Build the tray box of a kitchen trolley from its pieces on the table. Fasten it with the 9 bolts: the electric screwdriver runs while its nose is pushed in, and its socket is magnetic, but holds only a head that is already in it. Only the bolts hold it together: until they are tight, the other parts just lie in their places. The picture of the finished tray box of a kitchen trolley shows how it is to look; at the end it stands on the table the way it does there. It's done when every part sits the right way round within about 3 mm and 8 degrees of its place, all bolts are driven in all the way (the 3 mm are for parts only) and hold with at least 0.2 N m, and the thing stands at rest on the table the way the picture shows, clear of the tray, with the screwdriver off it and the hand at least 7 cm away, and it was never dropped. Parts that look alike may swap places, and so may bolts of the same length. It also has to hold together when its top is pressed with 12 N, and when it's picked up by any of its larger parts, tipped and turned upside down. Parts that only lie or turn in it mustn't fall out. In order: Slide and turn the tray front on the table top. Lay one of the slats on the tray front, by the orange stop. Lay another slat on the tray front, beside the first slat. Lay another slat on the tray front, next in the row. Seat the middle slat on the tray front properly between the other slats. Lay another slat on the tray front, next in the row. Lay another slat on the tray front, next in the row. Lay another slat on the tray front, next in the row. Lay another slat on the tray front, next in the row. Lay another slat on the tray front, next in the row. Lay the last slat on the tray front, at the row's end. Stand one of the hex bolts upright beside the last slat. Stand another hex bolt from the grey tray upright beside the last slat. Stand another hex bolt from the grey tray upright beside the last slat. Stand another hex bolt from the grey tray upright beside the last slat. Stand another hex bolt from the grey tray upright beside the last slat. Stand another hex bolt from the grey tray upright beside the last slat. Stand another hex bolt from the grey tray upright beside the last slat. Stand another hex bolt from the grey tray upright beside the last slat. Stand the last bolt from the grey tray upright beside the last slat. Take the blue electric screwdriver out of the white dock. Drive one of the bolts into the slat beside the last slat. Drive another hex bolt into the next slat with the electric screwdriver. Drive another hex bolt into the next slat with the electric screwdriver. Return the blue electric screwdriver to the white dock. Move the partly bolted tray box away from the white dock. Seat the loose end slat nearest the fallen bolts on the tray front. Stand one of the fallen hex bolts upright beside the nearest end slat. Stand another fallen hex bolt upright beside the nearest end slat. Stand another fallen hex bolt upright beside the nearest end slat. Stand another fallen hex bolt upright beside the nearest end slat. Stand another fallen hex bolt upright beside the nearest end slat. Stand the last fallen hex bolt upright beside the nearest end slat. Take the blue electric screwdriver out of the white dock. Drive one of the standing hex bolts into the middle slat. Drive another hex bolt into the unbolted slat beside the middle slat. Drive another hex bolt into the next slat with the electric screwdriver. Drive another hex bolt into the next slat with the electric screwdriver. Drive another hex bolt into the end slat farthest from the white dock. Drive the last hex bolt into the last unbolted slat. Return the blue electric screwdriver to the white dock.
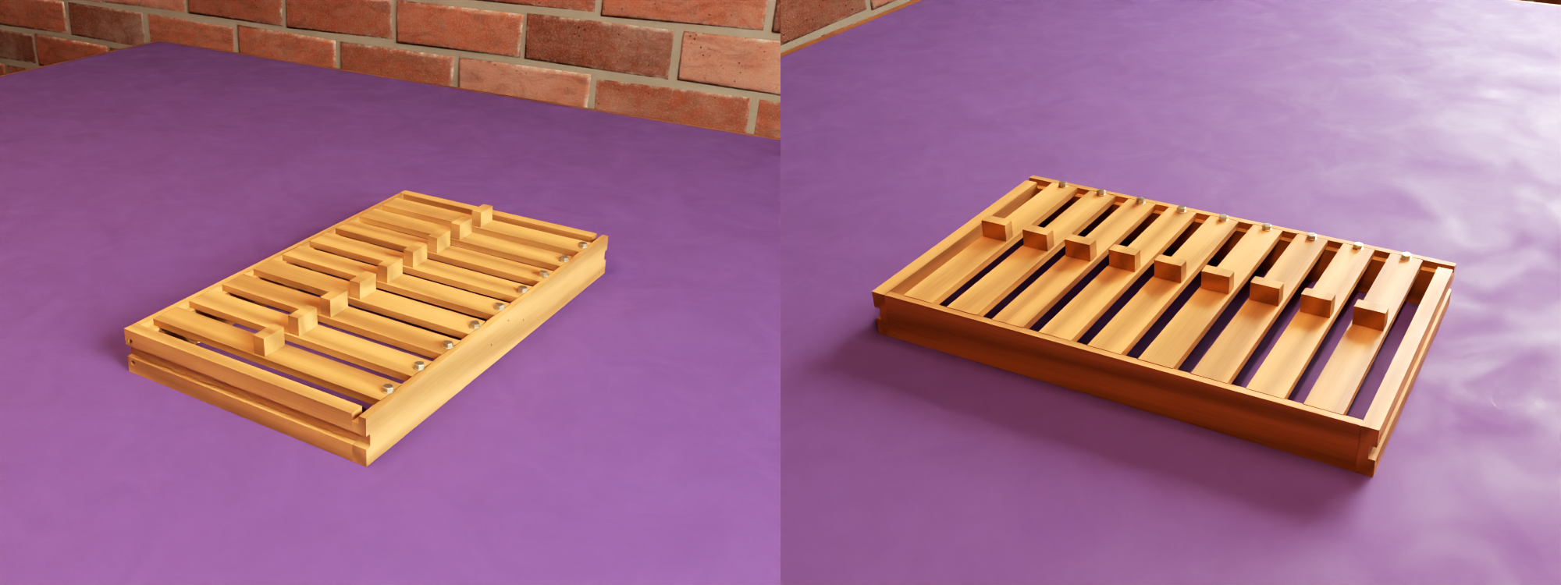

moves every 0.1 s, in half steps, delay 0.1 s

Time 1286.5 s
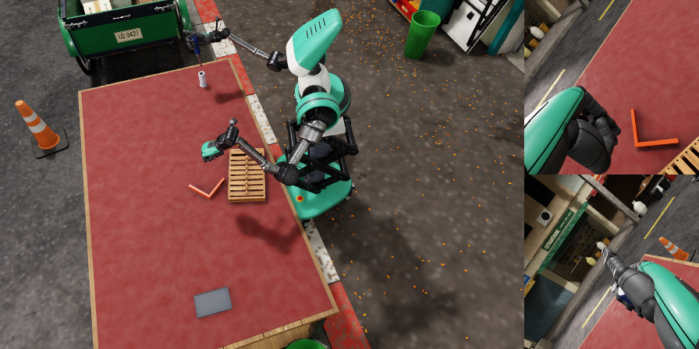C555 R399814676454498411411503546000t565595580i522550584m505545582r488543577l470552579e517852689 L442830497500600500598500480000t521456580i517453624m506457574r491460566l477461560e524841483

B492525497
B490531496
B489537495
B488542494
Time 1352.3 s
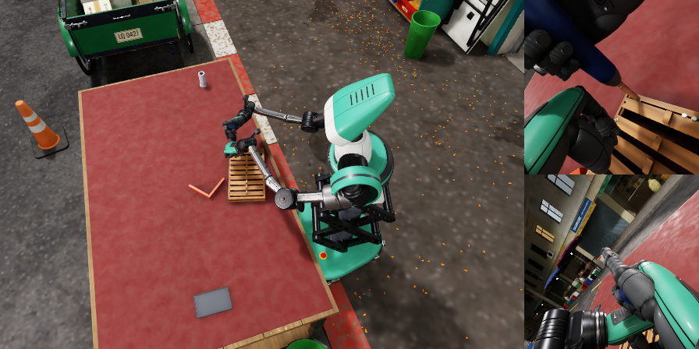C555 R463841538519495402402498481000t567595580i521547583m505541579r488539573l471546576e560864580 L461880537500600500583500444000t521456580i517453624m506457574r491460566l477461560e525841451

R500504500
R499500503
R499498503
hold
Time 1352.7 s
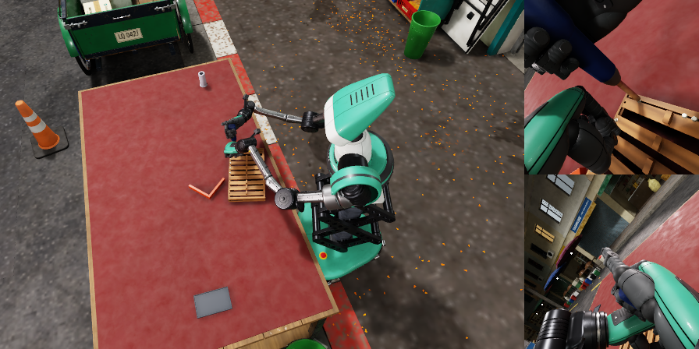C555 R463841539519495402402498481000t567595580i521547583m505541579r488539573l471546576e560863581 L461880537500600500583500444000t521456580i517453624m506457574r491460566l477461560e525841451

hold
hold
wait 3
R500500500
R501496502
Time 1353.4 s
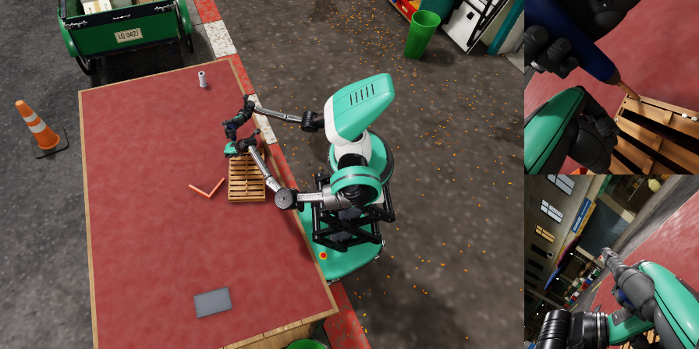C555 R463840539519495402402498481000t567595580i521547583m505541579r488539573l471546576e560863581 L461880537500600500583500444000t521456580i517453624m506457574r491460566l477461560e525841451

R501494502
R501490502
R500486500
R502484499
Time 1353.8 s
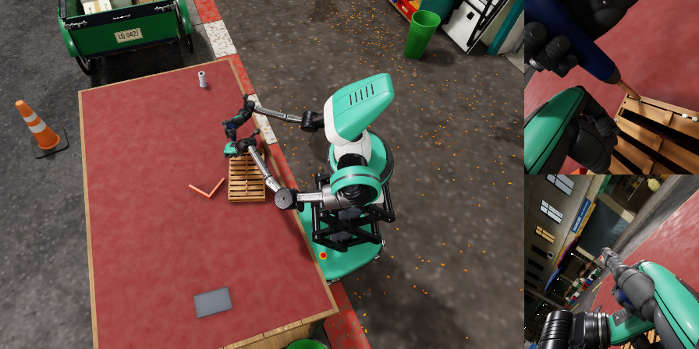C555 R463840539519494402402499481000t567595580i521547583m505541579r488539573l471546576e560863581 L461880538500600500583500444000t521456580i517453624m506457574r491460566l477461560e525841451

R502484499
R500484500
R500484500
R500484500
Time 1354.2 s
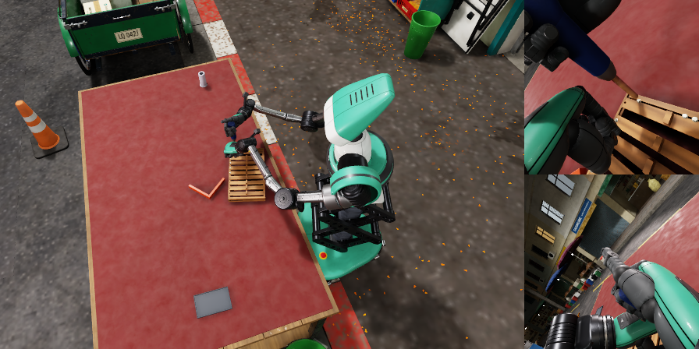C555 R463837539519494402402499481000t567595580i521547583m505541579r488539573l471546576e559863581 L461880538500600500583500444000t521456580i517453624m506457574r491460566l477461560e525840451

R502484499
R502484499
R500488500
R500492500
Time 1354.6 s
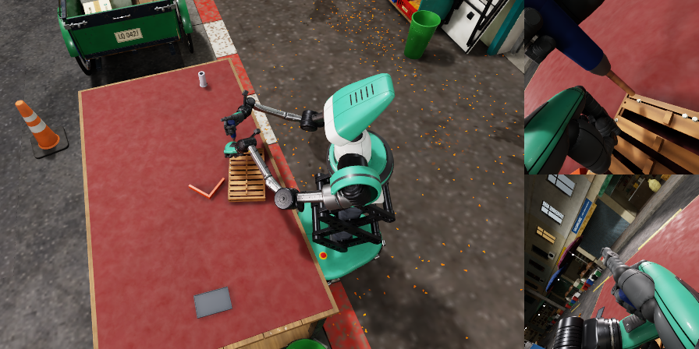C555 R463834539519494402402499481000t567595580i521547583m505541579r488539573l471546576e559862582 L461880538500600500583500444000t521456580i517453624m506457574r491460566l477461560e525841451

hold
hold
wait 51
R502500499
R502508499
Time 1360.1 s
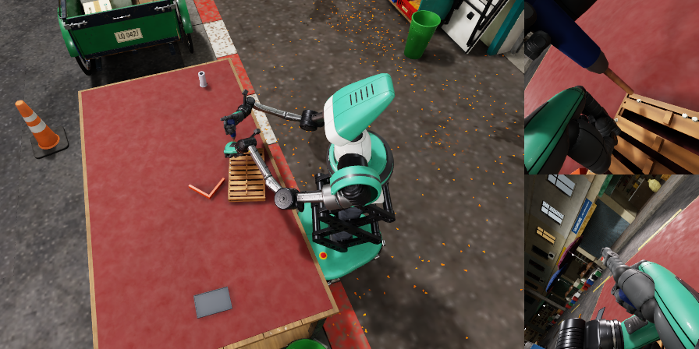C555 R463833539519494402402499481000t567595580i521547583m505541579r488539573l471546576e559862582 L461880538500600500583500444000t521456580i517453624m506457574r491460566l477461560e525841451

R503518498
R503526498
R502526499
R500516500
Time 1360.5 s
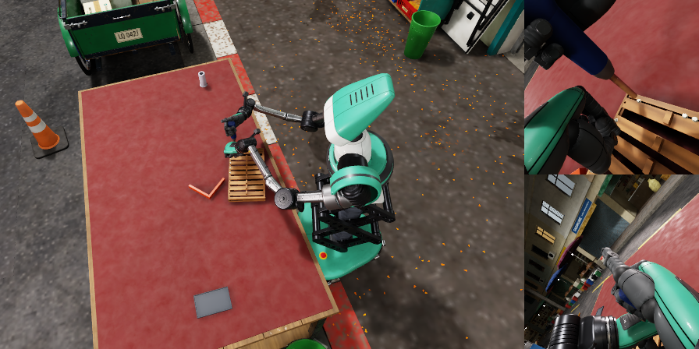C555 R463837539519494402402499481000t567595580i521547583m505541579r488539573l471546576e560863581 L461880538500600500583500444000t521456580i517453624m506457574r491460566l477461560e525841451

R499508498
R501504497
R502502499
R502502499
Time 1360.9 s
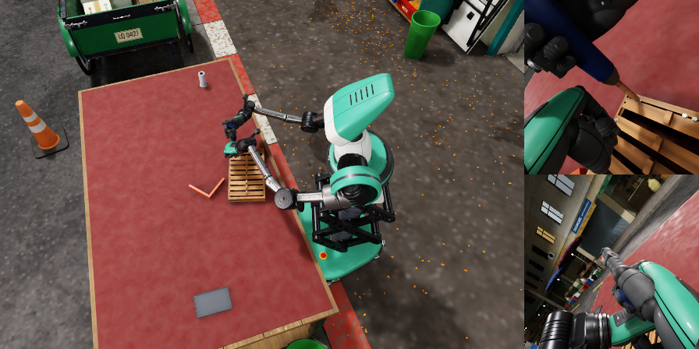C555 R463840539519493402402498481000t567595580i521547583m505541579r488539573l471546576e560864580 L461880538500600500583500444000t521456580i517453624m506457574r491460566l477461560e525841451

R502502499
hold
hold
hold
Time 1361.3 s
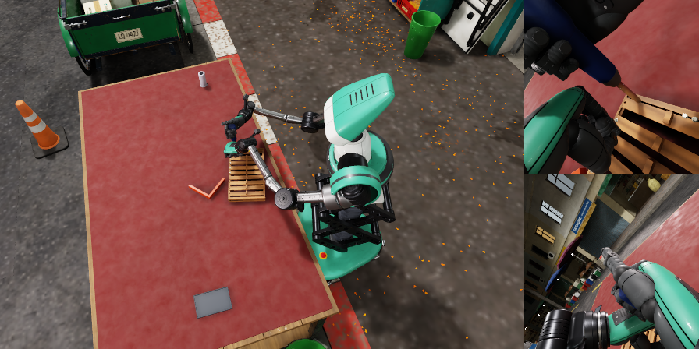C555 R463841539519494402402499481000t567595580i521547583m505541579r488539573l471546576e560864580 L461880538500600500583500444000t521456580i517453624m506457574r491460566l477461560e525841451

hold
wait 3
R500500500
hold
R502500499
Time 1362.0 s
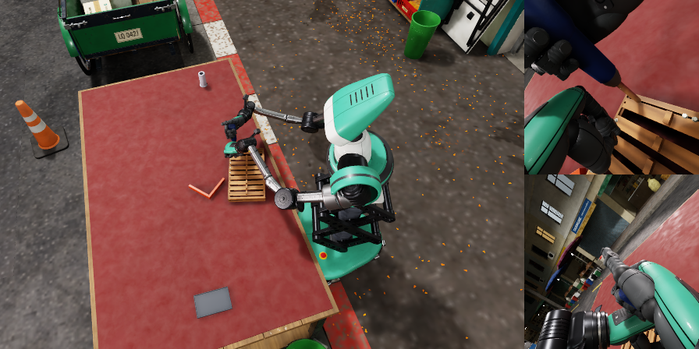C555 R463841539519494402402499481000t567595580i521547583m505541579r488539573l471546576e560864580 L461880538500600500583500444000t521456580i517453624m506457574r491460566l477461560e525841451

hold
hold
hold
hold
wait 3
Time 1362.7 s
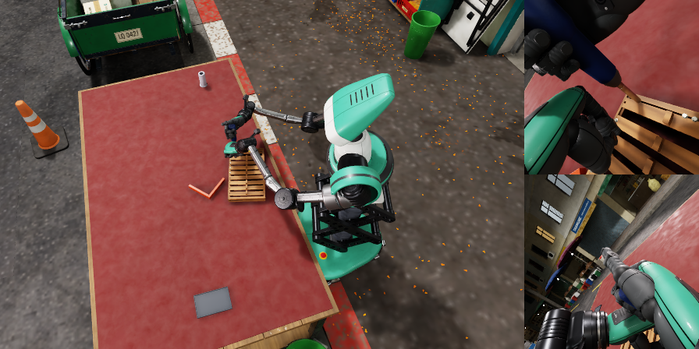C555 R463841538519494402402498481000t567595580i521547583m505541579r488539573l471546576e560864580 L461880537500600500583500444000t521456580i517453624m506457574r491460566l477461560e525841451

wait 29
R500498500
R501496502
R501492502
R501488502
R502486499
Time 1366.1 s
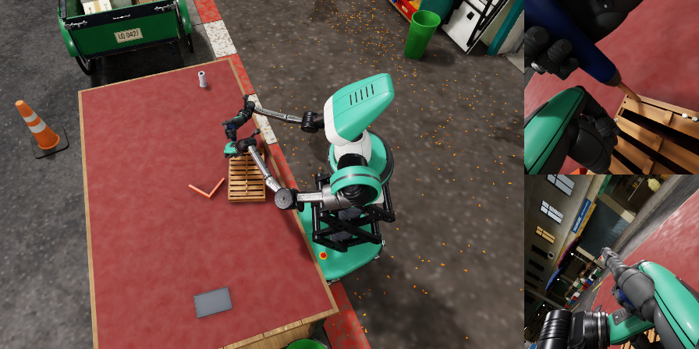C555 R463840539519493402402499481000t567595580i521547583m505541579r488539573l471546576e560864580 L461880538500600500583500444000t521456580i517453624m506457574r491460566l477461560e525841451

R502484499
R500482500
R501482502
R502482499
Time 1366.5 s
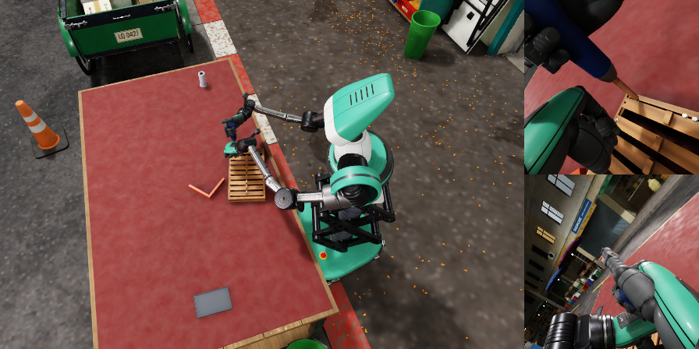C555 R463837539519493402402499481000t567595580i521547583m505541579r488539573l471546576e560863581 L461880538500600500583500444000t521456580i517453624m506457574r491460566l477461560e525841451

R502482499
R502482499
R500482500
R500488500
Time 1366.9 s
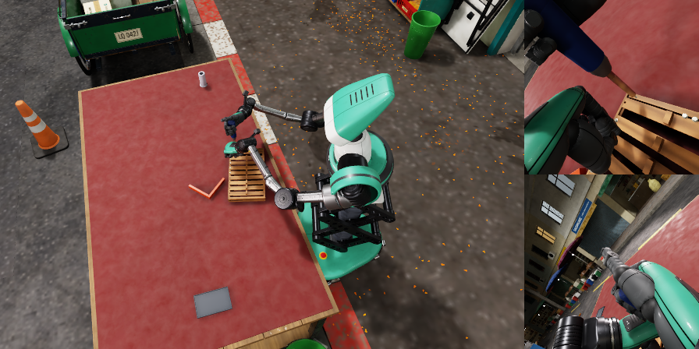C555 R463834539519494402402499481000t567595580i521547583m505541579r488538573l471546576e559863581 L461880538500600500583500444000t521456580i517453624m506457574r491460566l477461560e525841451

hold
R503498501
hold
hold
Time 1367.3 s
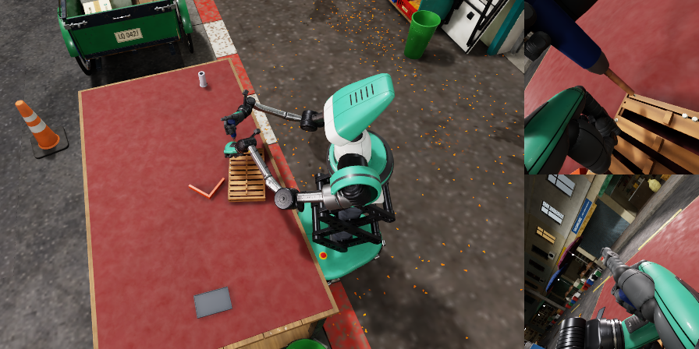C555 R463833539519494402402499481000t567595580i521547583m505541579r488538573l471546576e559862582 L461880538500600500583500444000t521456580i517453624m506457574r491460566l477461560e525841451

hold
hold
hold
hold
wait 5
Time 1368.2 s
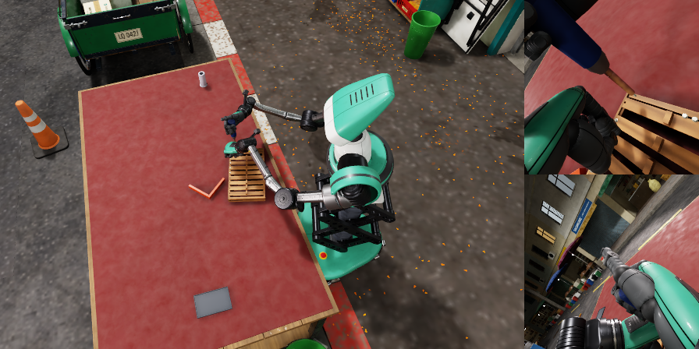C555 R463833539519494402402499481000t567595580i521547583m505541579r488538573l471546576e559862582 L461880538500600500583500444000t521456580i517453624m506457574r491460566l477461560e525841451

hold
hold
hold
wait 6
R501498497 L501498497
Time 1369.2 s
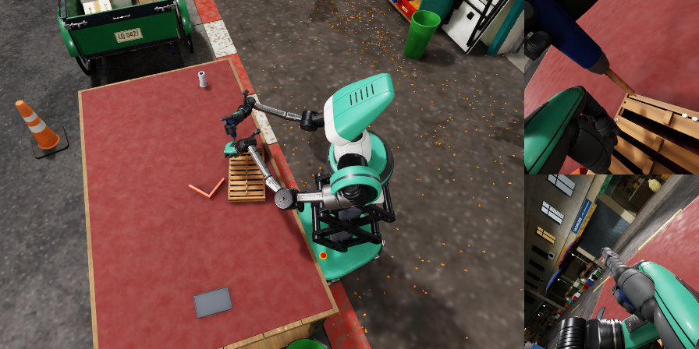C555 R463833539519494402402499481000t567595580i521547583m505541579r488538573l471546576e559862582 L461880538500600500583500444000t521456580i517453624m506457574r491460566l477461560e525841451

R500498488 L500498488
R499496478 L498500476
R497496458501500502500e498504492 L493500451e495506455
R495496439 L490498430
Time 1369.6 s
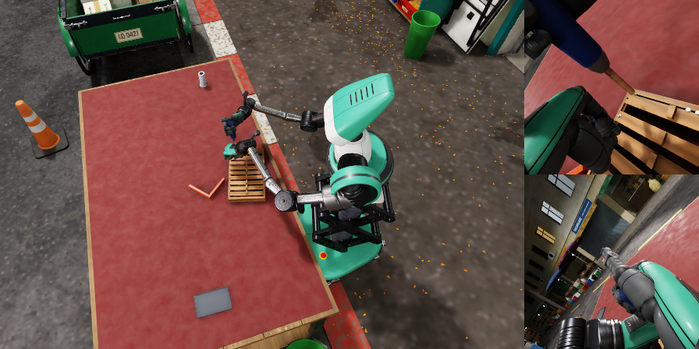C555 R463833536519494402402498481000t567595580i521547583m505541579r488538573l471546576e559863581 L461880534500600500583500444000t521456580i517453624m506457574r491460566l477461560e525841448

R493496421499500503500m500501494 L487498413
R491494413 L487498406
R491496408 L486500404
R490496411499502503500 L487500406
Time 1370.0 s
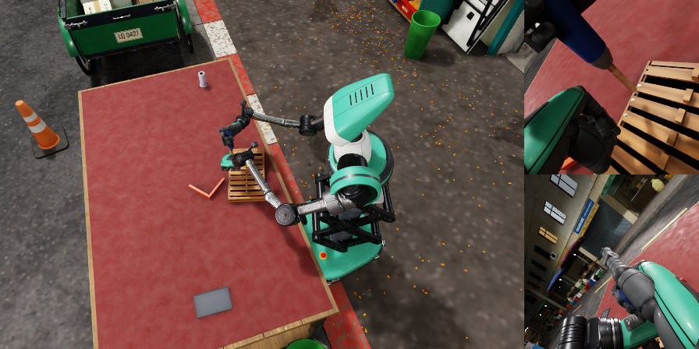C555 R461832519519493402402497481000t567595580i521547583m505541579r488538573l471546576e557865575 L458880515500600501583500444000t521456580i517453624m506457574r491460566l477461560e525844433

R489498414 L488500412
R491498420 L489500421e513494442
R494502437500500500500 L490498443
R497504455 L495498464
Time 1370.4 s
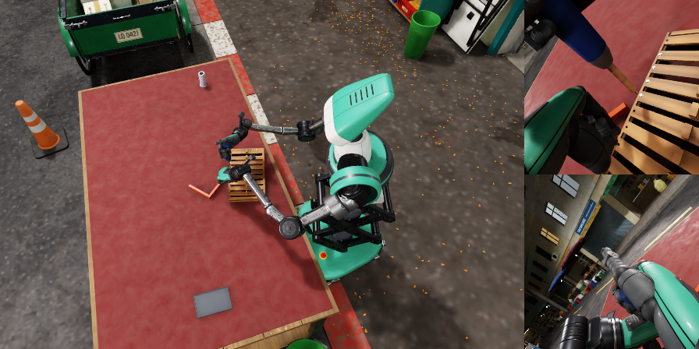C555 R459832500519492402402496481000t567595580i521546583m505541579r488538573l471546576e553866567 L455880497500600500583500444000t521456580i517453624m506457574r491460566l477461560e528844419

R499506475 L499500482
R499504491
R501504497
hold
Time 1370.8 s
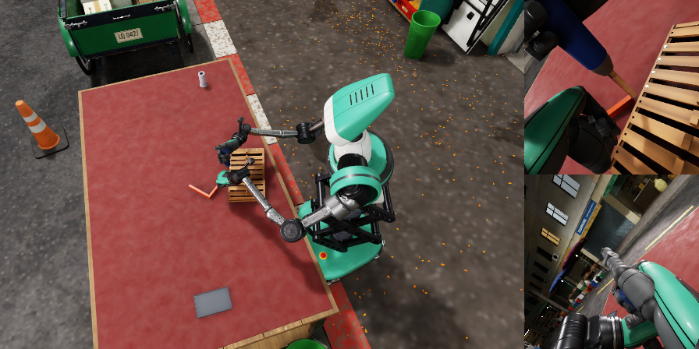C555 R459834496519492402402496481000t567595580i521546583m505541579r488538573l471546576e552866563 L455880494500600501583500444000t521456580i517453624m506457574r491460566l477461560e529844416

hold
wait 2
R500498500501500502500
hold
hold
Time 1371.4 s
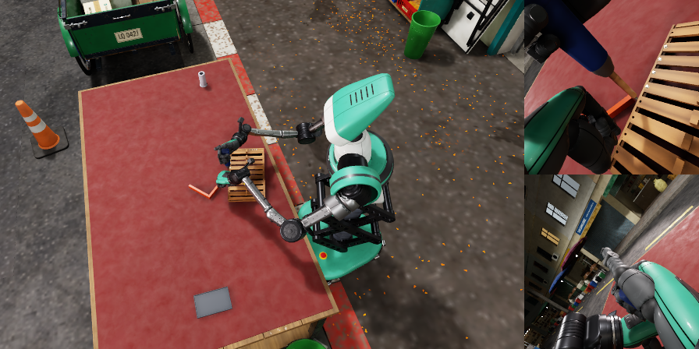C555 R459834496519492402402495481000t567595580i521546583m505541579r488538573l471546576e553866563 L455880494500600500583500444000t521456580i517453624m506457574r491460566l477461560e529844416

hold
hold
hold
hold
hold
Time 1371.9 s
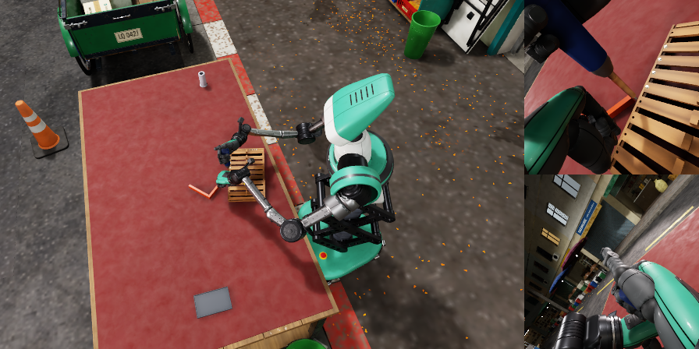C555 R459834496519492402402495481000t567595580i521546583m505541579r488538573l471546576e552866563 L455880494500600500583500444000t521456580i517453624m506457574r491460566l477461560e529844416

hold
hold
hold
hold
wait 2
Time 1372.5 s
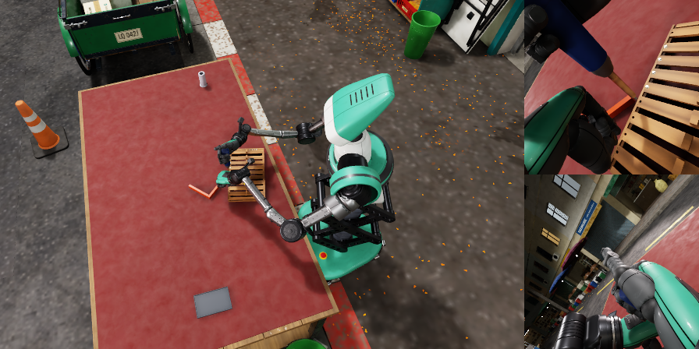C555 R459834496519492402402495481000t567595580i521546583m505541579r488538573l471546576e553866563 L455880494500600500583500444000t521456580i517453624m506457574r491460566l477461560e529844416

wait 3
R504500500
R508506502
R508512502
R507512500
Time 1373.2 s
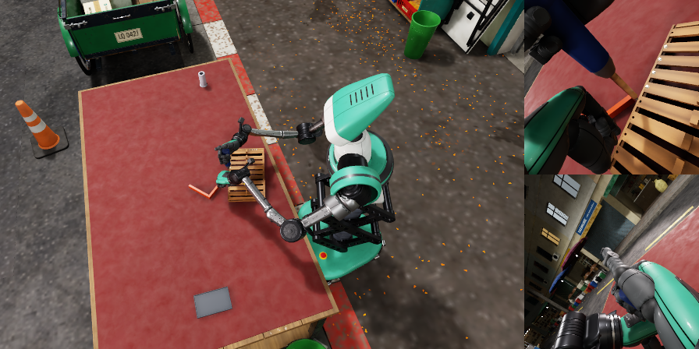C555 R459835496519492402402495482000t567595580i521546583m505541579r488538573l471546576e553866563 L455880494500600500583500444000t521456580i517453624m506457574r491460566l477461560e529844416

R504510500
R502508499
R501504497
hold
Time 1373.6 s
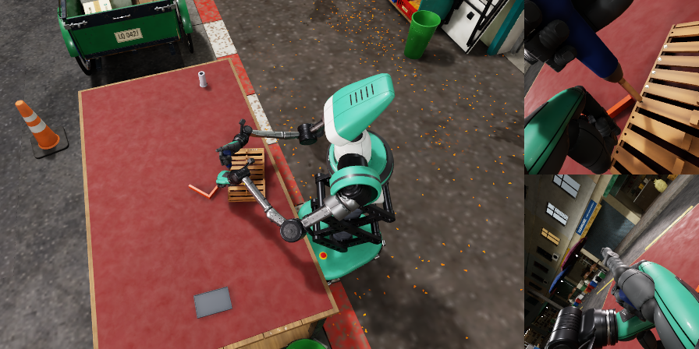C555 R460838496519492402402495481000t566595580i521546583m505541579r488538573l471546576e555867563 L455880494500600500583500444000t521456580i517453624m506457574r491460566l477461560e529844416

Rl500499499
hold
hold
hold
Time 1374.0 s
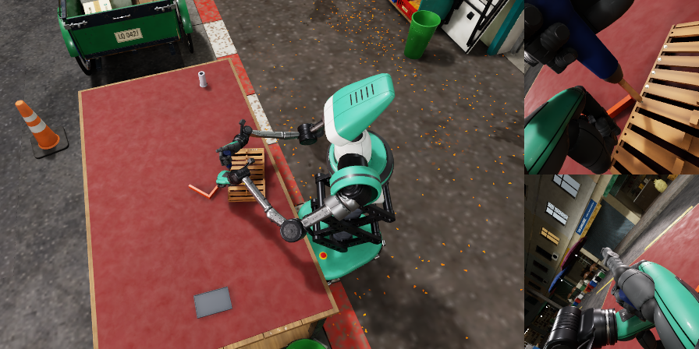C555 R460838496519492402402495481000t566595580i521546583m505541579r488538573l471546575e555867563 L455880494500600500583500444000t521456580i517453624m506457574r491460566l477461560e529844416

Rl500499498
R500498500
R500494500r500501496
R497494499
R494494501
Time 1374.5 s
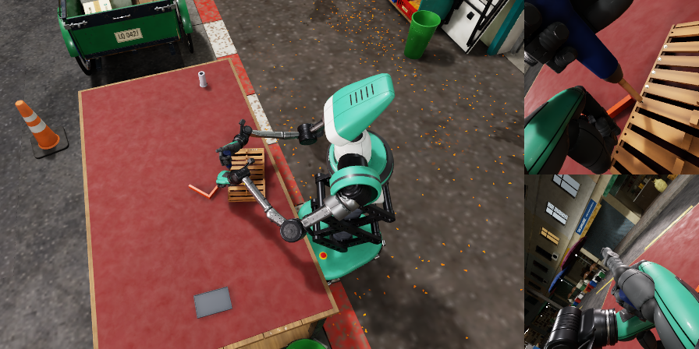C555 R460837496519492402402495481000t566595580i521546582m505541579r488538573l471545575e554867563 L455880494500600500583500444000t521456580i517453624m506457574r491460566l477461560e529844416

hold
hold
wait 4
R500500500
R500502500
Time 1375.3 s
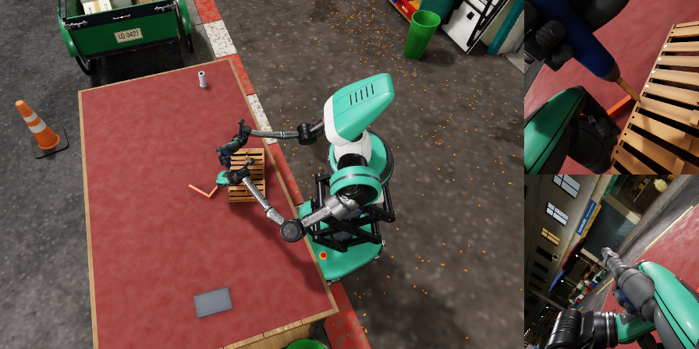C555 R459837496519492402402495481000t566595580i521546582m505541579r488538573l471545575e554867563 L455880494500600500583500444000t521456580i517453624m506457574r491460566l477461560e529844416

R500504500
hold
hold
hold
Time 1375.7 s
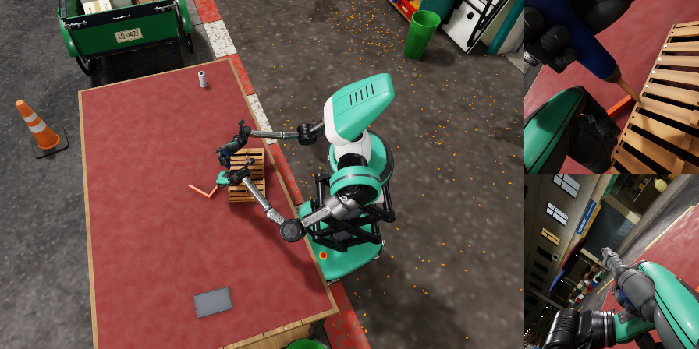C555 R459838496519492402402495481000t566595580i521546582m505541579r488538573l471545575e554867562 L455880494500600500583500444000t521456580i517453624m506457574r491460566l477461560e529844416

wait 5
R502500499
R502502499
R502502499
hold
hold
